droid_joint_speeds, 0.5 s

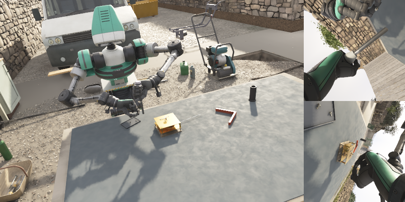R joints 59 36 -57 100 79 -37 -99, 591 24 893, 82 35 -46, -44 89 -9, 0, tips 18 41 106, 19 54 107, 6 45 63, -10 43 56, -22 42 51. L joints 111 45 -110 91 50 15 -46, 687 43 1055, 95 -32 -1, 32 95 6, 0, tips 35 -65 102, 20 -38 68, 6 -37 68, -9 -32 64, -22 -31 61. Torso joints 203. Base. Camera 1677 -82 1563, -86 17 -47, 26 95 -14

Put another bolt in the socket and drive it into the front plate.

[-0.13, -0.19, 0.04, -0.25, 0.05, 0.45, -0.32, 1.00, 0.000, 0.000, 0.000, 0.000, 0.000, 0.000, 0.000, 0.000, 0.000, 0.000, 0.000, 0.000, 0.000, 0.000, 0.000, 0.00, -0.15, -0.08, -0.16, -0.07, 0.14, 0.11, 1.00, 0.000, 0.000, 0.000, 0.000, 0.000, 0.000, 0.000, 0.000, 0.000, 0.000, 0.000, 0.000, 0.000, 0.000, 0.000, 0.000, 0.000, 0.000, 0.000]
